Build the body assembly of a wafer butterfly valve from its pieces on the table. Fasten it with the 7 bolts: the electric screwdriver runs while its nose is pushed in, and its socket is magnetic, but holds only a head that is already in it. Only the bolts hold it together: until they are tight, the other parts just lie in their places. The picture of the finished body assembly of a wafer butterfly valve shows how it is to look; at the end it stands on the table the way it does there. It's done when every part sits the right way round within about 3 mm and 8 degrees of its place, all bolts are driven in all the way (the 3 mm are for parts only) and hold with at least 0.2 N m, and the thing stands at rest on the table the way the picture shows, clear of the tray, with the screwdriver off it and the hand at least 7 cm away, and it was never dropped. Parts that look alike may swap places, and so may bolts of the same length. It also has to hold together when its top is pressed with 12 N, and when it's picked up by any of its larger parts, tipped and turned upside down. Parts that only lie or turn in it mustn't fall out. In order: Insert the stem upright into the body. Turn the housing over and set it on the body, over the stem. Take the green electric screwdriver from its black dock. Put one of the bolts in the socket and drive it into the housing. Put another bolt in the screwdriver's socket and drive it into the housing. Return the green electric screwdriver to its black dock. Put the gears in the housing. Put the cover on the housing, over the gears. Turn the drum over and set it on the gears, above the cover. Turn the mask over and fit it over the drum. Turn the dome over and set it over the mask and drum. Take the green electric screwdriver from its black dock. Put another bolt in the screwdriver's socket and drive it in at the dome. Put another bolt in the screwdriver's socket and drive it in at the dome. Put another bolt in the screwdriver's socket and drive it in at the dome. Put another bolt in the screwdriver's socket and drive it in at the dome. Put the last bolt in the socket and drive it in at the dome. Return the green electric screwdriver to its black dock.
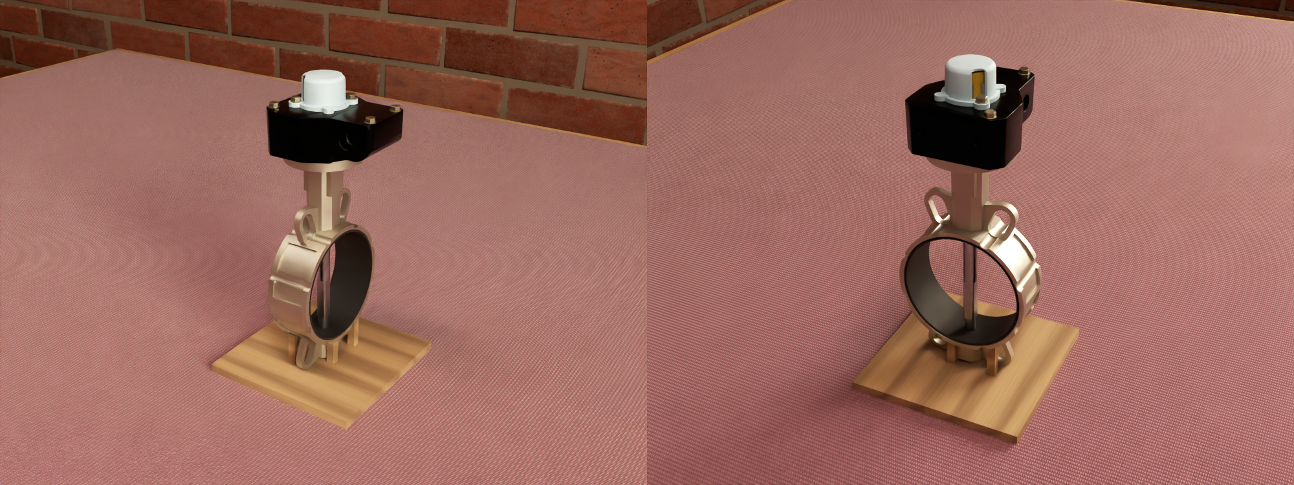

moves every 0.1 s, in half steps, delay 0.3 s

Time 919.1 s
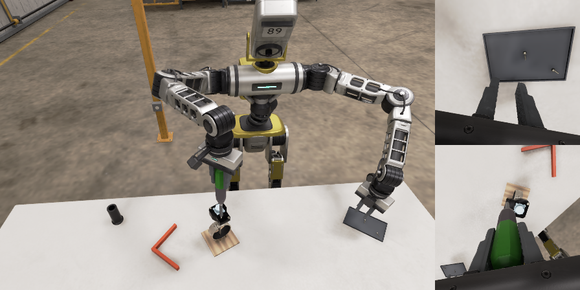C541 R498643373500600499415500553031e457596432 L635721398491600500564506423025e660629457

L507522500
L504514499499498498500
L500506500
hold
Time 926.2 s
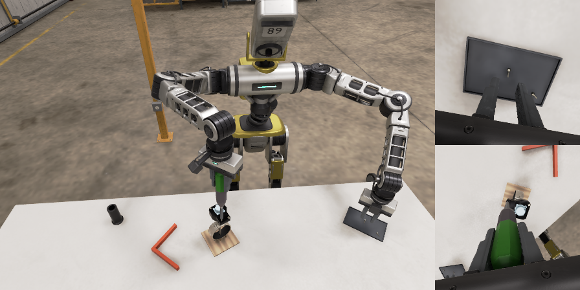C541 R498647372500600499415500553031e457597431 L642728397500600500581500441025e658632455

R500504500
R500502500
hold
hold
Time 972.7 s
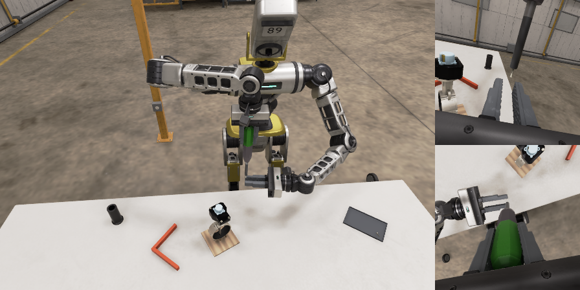C541 R521639413500600499400500504030e453589438 L520685412401504511511500599016e626680457

hold
hold
hold
hold
hold
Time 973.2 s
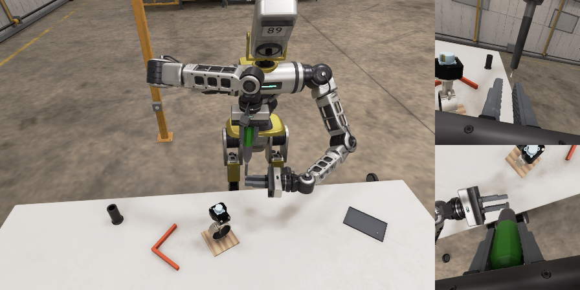C541 R521639413500600499400500504030e453589438 L520685412401504511511500599016e626680457

hold
hold
hold
hold
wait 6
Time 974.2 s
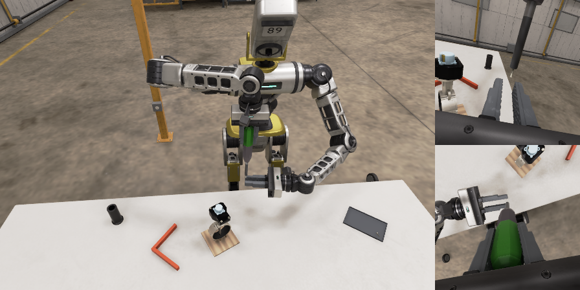C541 R521639413500600499400500504030e453589438 L520685412401504511511500599016e626680457

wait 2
R489498488500502500500 L510500500
R471496471500508500500 L528500497
R453494453500516500500 L547504493496500495500
R442494441500522500500 L563510488490502490505e544476502
R432494436500524500500 L577516483484502482500
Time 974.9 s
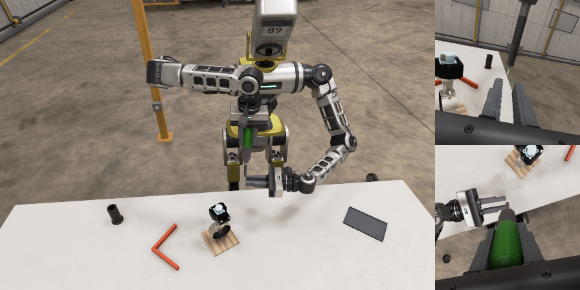C541 R519639411500600499400500505030e453589438 L522685412401504512512500599016e626680457

R429494431498524501500 L586524481479502475497
R430496435498524501500 L593530481476504471500
R440500442500522500500 L598534482475508466500
R452506456500516500500 L600536481474510465500
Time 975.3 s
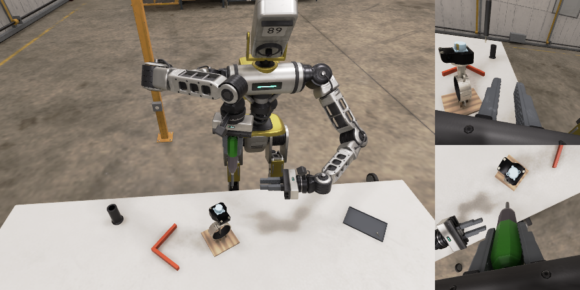C541 R505638398500600499402500522030e448592440 L536688409402515511513508599019e635675458

R466514468498510501500 L600536481474510465500
R483516480498506501500 L601534482475510466500
R494516492 L603534481477512465503
R500512500 L603536478477514465500
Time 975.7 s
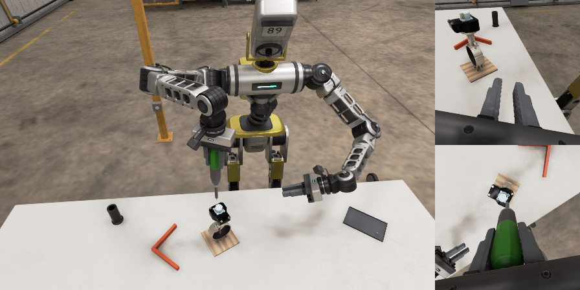C541 R493639386500600499406500535030e446595439 L558696405410542511522523595018e646666459

L602536477477516465500
L603534478478518464500
L603534478480518463500
L603532478481518464500
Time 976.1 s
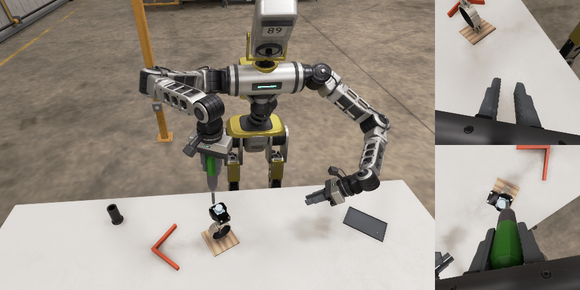C541 R491643384499600499407500537030e445597439 L581703400425565509538532587021e652659460

L603532478483520463503
L606532479484520462500
L605532480485522464500
L603530478487522462500
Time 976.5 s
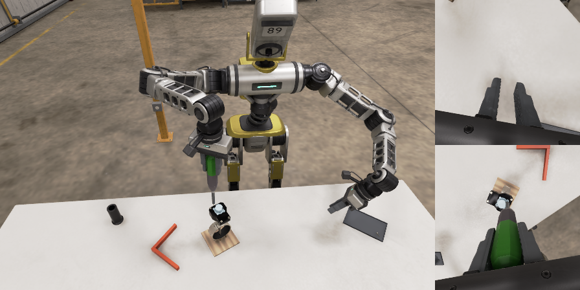C541 R491642385499600499407500537030e445597439 L606712395450586506561530573024e655653460

L606528479489522461500
R500498500 L602526479489522466500
L591528482492522469505
L575528484494518472500
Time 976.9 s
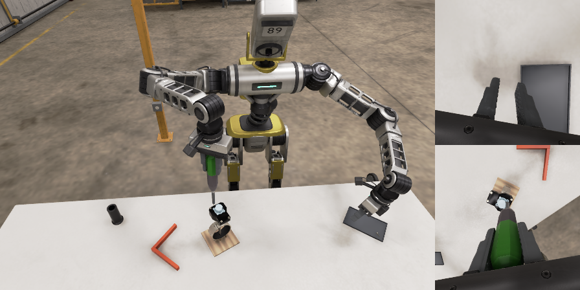C541 R492642385499600499407500537030e445597439 L627718391473596503577519561024e656651459

L555528487496512478497
L532528493498506487500
L513524498
L504516499
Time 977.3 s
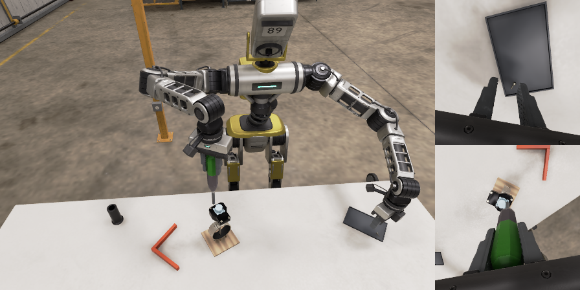C541 R491642384499600499407500537030e445597439 L645724387496600500588504548029e654650457

hold
hold
hold
hold
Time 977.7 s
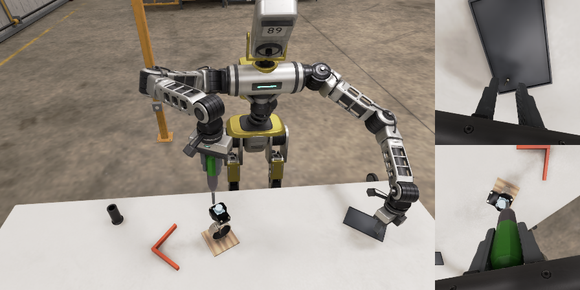C541 R491642384499600499407500537030e445597439 L648728386499600500588501547026e653651455

hold
hold
hold
hold
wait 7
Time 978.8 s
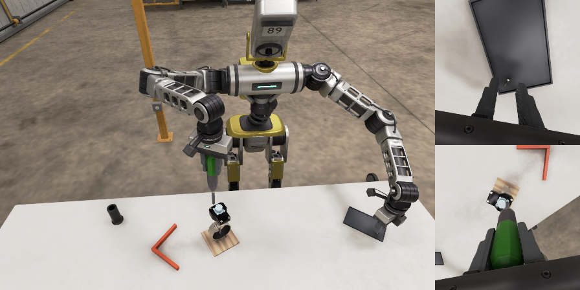C541 R491642384499600499407500537030e445597439 L648728386499600500588501547026e653651455

hold
hold
hold
hold
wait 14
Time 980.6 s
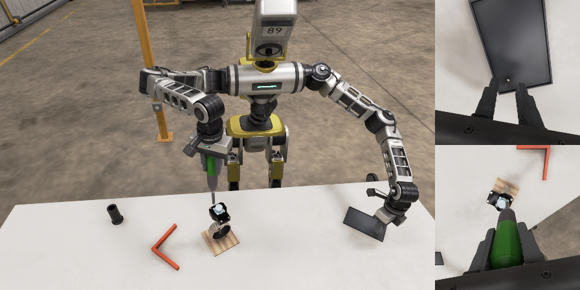C541 R491642384499600499407500537030e445597439 L648728386499600500588501547026e653651455

hold
hold
hold
hold
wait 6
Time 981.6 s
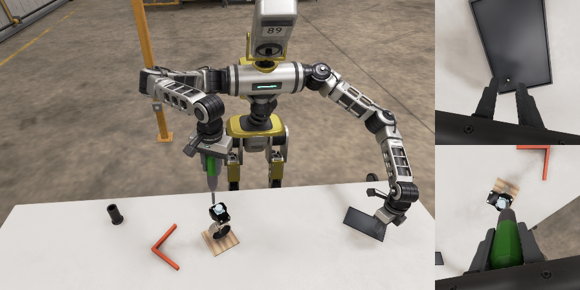C541 R491642384499600499407500537030e445597439 L648728386499600500588501547026e653651455

hold
hold
hold
hold
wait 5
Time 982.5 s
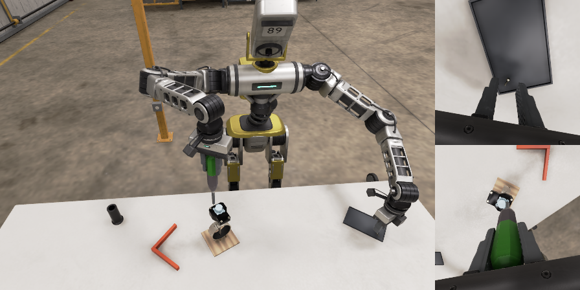C541 R491642384499600499407500537030e445597439 L648728386499600500588501547026e653651455

hold
hold
hold
hold
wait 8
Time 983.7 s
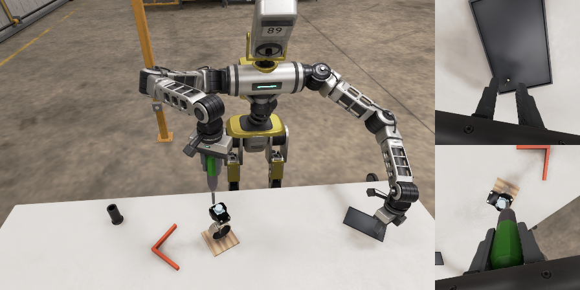C541 R491642384499600499407500537030e445597439 L648728386499600500588501547026e653651455

hold
hold
hold
hold
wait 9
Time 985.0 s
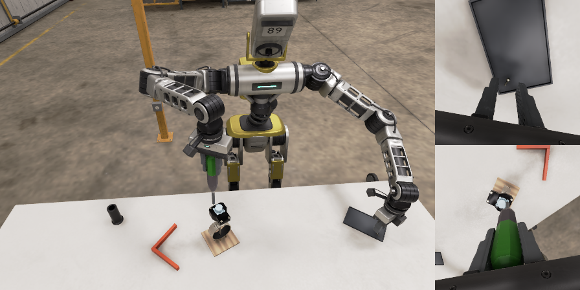C541 R491642384499600499407500537030e445597439 L648728386499600500588501547026e653651455

hold
hold
hold
hold
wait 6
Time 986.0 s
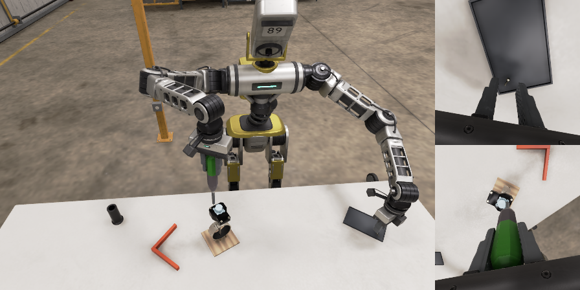C541 R491642384499600499407500537030e445597439 L648728386499600500588501547026e653651455

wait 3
R500500500
R501506502
R501512502e498498501
R501512502
R501510502
R498510501
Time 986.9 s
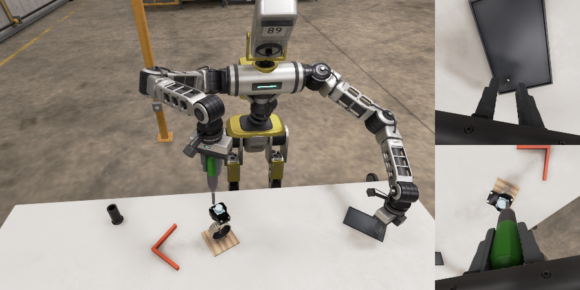C541 R492644385499600499407500537030e445597439 L648728386499600500588501547026e653651455

R498508501
R500506500
R500504500
R500502500
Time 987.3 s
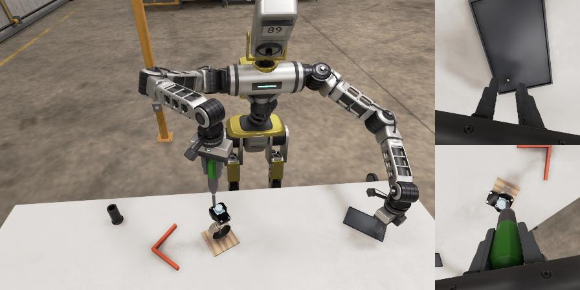C541 R492646385499600499407500537030e445597439 L648728386499600500588501547026e653651455

R500502500
R500502500
hold
R501498502
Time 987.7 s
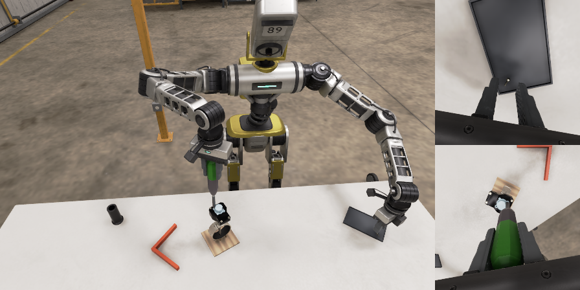C541 R492648385499600499407500537030e444598439 L648728386499600500588501547026e653651455

R501498502
hold
hold
hold
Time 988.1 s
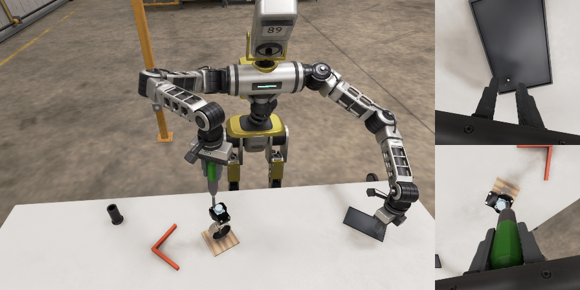C541 R492648385499600499407500537030e444598439 L648728386499600500588501547026e653651455

hold
R500500500
R500502500
R500504500
R500504500
hold
R500502500
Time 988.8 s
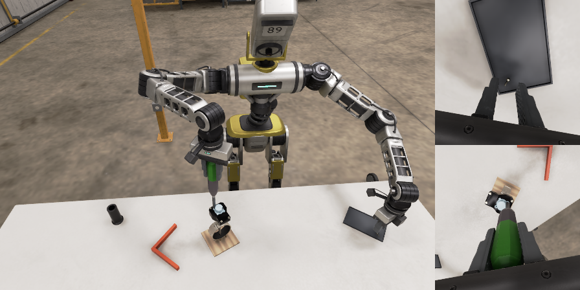C541 R492649385499600499407500537030e444598439 L648728386499600500588501547026e653651455

R500504500
hold
hold
R500504500
hold
hold
hold
R500506500
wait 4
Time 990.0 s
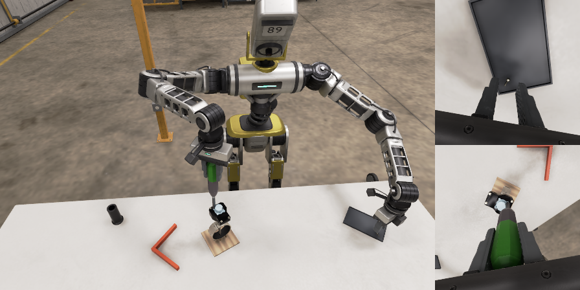C541 R492650385499600499407500537030e444599439 L648728386499600500588501547026e652651455

hold
hold
hold
R500506500
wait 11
R500506500
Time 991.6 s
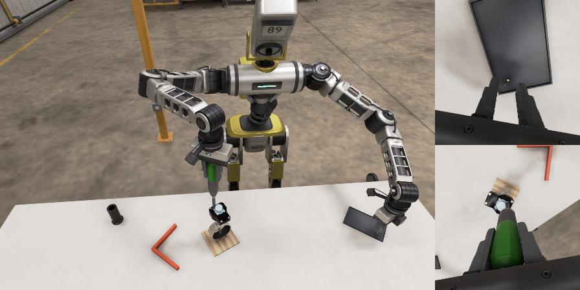C541 R492650385499600499407500537030e444599439 L648728386499600500588501547026e653651455

hold
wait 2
R500508500
hold
hold
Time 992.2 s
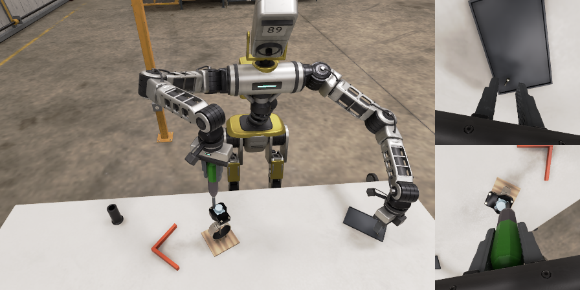C541 R492650385499600499407500537030e444599439 L648728386499600500588501547026e653651455

hold
hold
hold
hold
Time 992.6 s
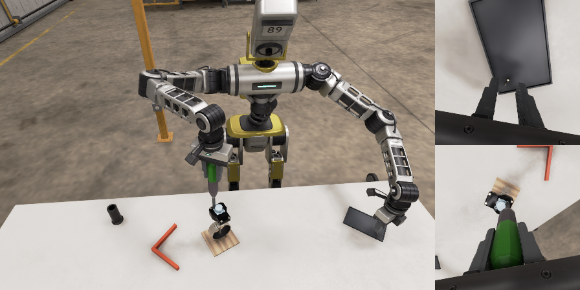C541 R492650385499600499407499537030e444599439 L648728386499600500588501547026e653651455

hold
R500508500
hold
hold
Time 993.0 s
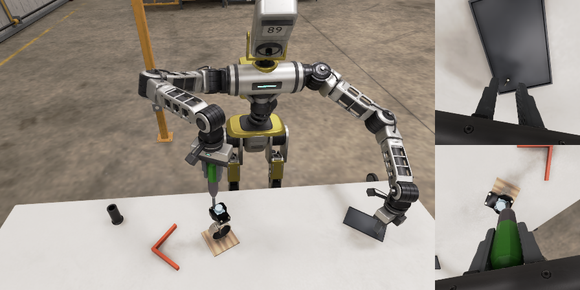C541 R492650385499600499407499537030e444599439 L648728386499600500588501547026e653651455

hold
hold
hold
hold
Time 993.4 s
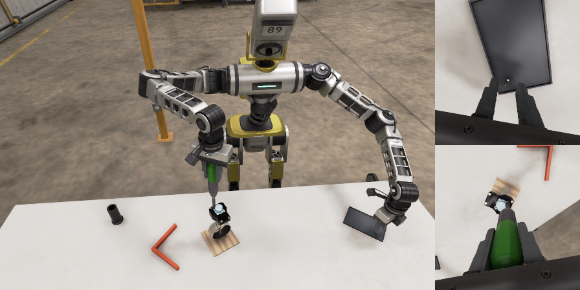C541 R492650385499600499407499537030e444599439 L648728386499600500588501547026e653651455

hold
hold
hold
R500508500
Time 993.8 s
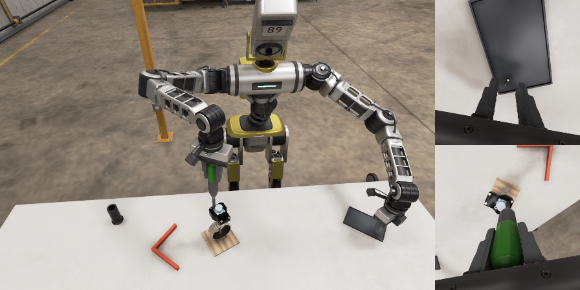C541 R492650385499600499407499537030e444599439 L648728386499600500588501547026e653651455

hold
hold
hold
hold
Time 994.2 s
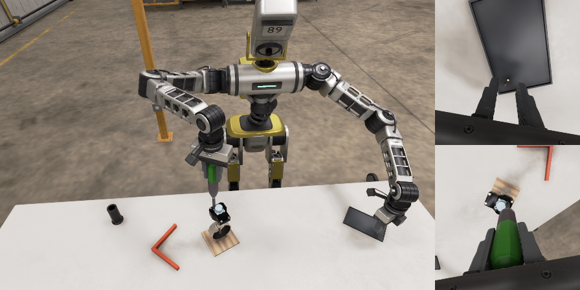C541 R492651385499600499407499537030e444599439 L648728386499600500588501547026e653651455

hold
hold
R500508500
hold
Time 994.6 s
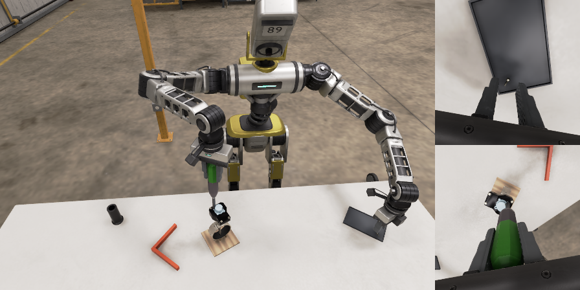C541 R492651385499600499407499537030e444599439 L648728386499600500588501547026e653651455

hold
hold
hold
hold
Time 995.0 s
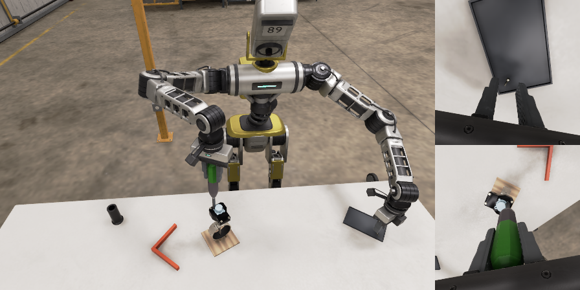C541 R492651385499600499407499537030e444599438 L648728386499600500588501547026e653651455

hold
hold
R500508500
hold
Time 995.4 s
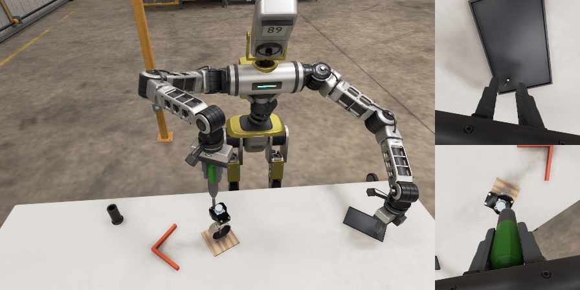C541 R492651385499600499407499537030e444599438 L648728386499600500588501547026e653651455

hold
hold
hold
R500508500
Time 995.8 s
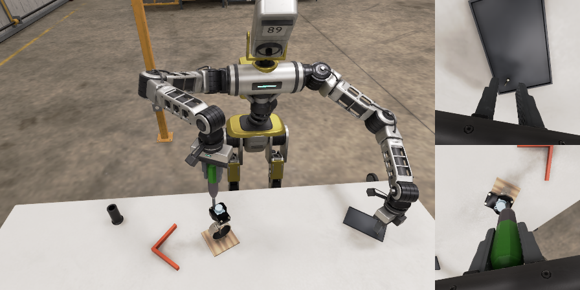C541 R492651385499600499407500537030e444599438 L648728386499600500588501547026e653651455

hold
hold
R500508500
hold
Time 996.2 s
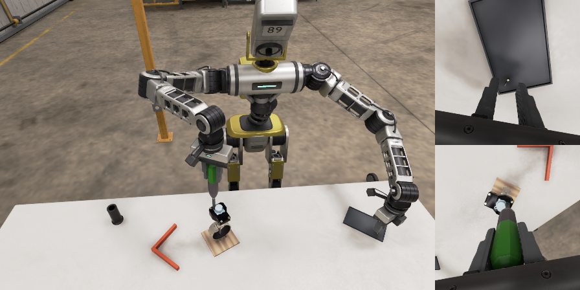C541 R492651385499600499407499536030e444599438 L648728386499600500588501547026e653651455

hold
hold
hold
R500508500
hold
hold
hold
R500510500
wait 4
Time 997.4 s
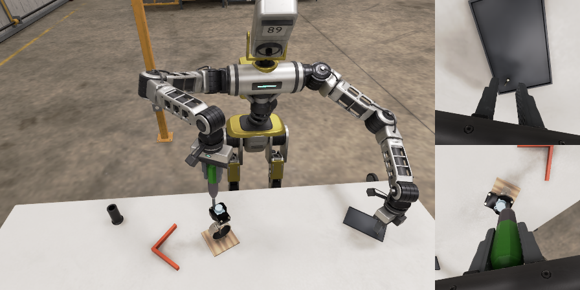C541 R492652385499600499407500537030e444599438 L648728386499600500588501547026e653651455

hold
hold
hold
hold
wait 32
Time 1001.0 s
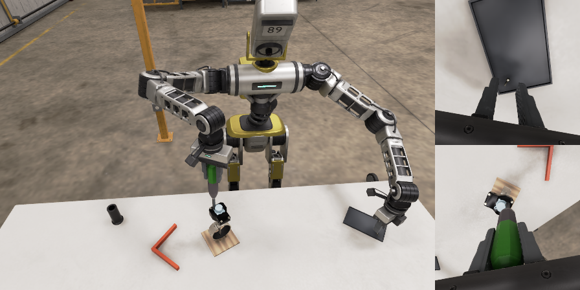C541 R492652385499600499407500537030e444599438 L648728386499600500588501547026e653651455

hold
hold
hold
hold
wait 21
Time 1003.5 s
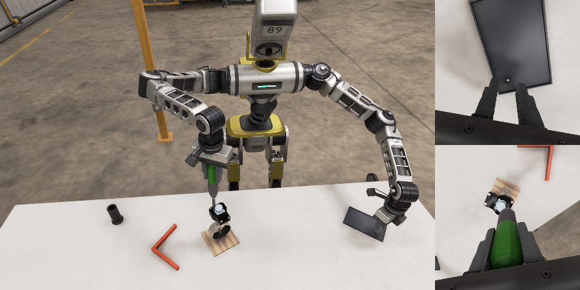C541 R492651385499600499407500537030e444599438 L648728386499600500588501547026e653651455

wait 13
R500508500 L500504500500500500494
R500504500 L502512499500498500500
R500498500 L503522498500496500494
R500492500 L503526498500494500500
R500484500 L504524499500494500500
R498470501 L502520499500496500500
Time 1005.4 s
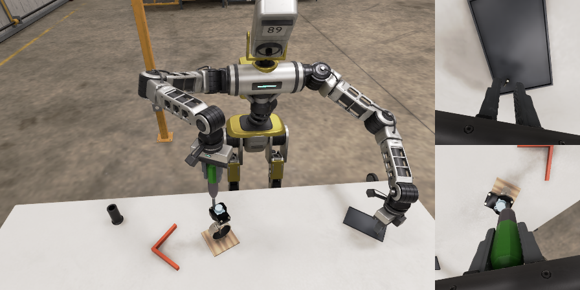C541 R492651385499600499407500537030e444599439 L648730386499600500588501548014e652652455

R501460502 L500516500
R501462502 L501512502
R502464499 L502510499500498500503
R502466499
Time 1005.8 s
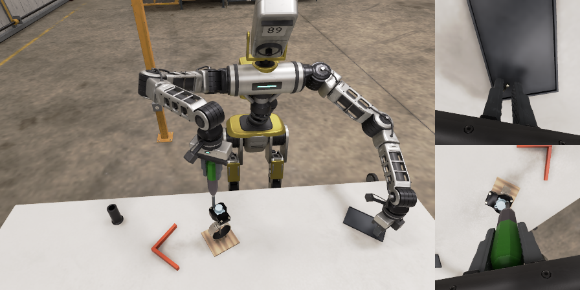C541 R491646385499600499407500537030e445597439 L649735386499600500586501551014e649654454

R501474502 L500502500500500500495
R501486502
L497502500
hold
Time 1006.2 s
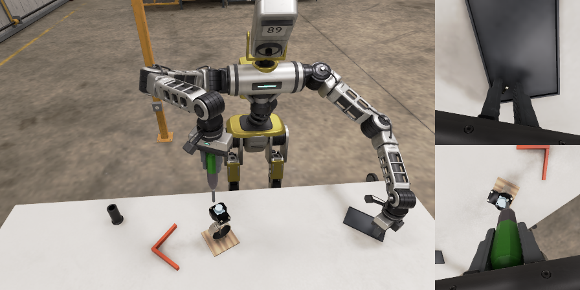C541 R492640385499600499407500537030e446595439 L649736386499600500586501552017e649655453

L497500500500500500488
hold
hold
L500500500
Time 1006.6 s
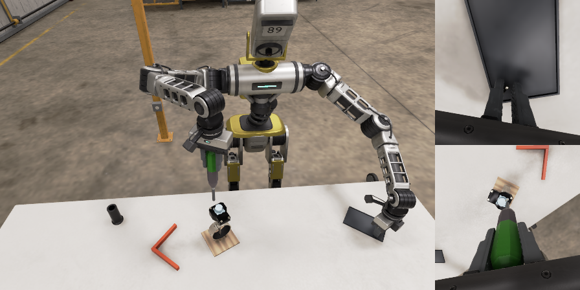C541 R492639385499600499407500537030e446595439 L649736386500600500586500552006e649655453

hold
hold
hold
hold
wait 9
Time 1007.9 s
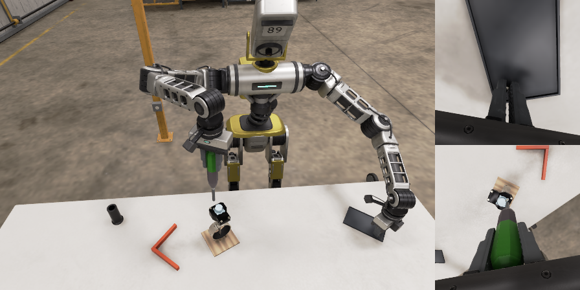C541 R492639385499600499407500537030e446595439 L649736386499600500586500551006e649655453

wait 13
L500498500500498500500
L500494503500496500500
L501490504500488500500
L499490506500478500500
L497492510500468500500
L497496512500460500500
L497500512500458500500
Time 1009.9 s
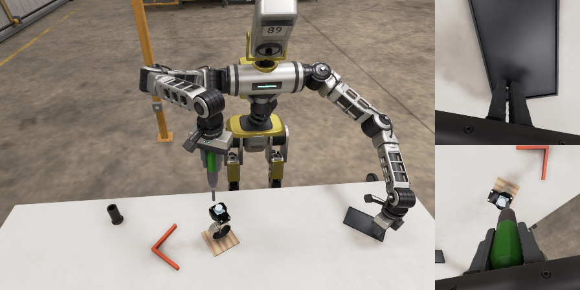C541 R492639385499600499407500537030e446595439 L649735386500600500582500557006e650654454

L497504512500460500500
L497506510500468500500
L496506505500478500500
L500506503500486500500
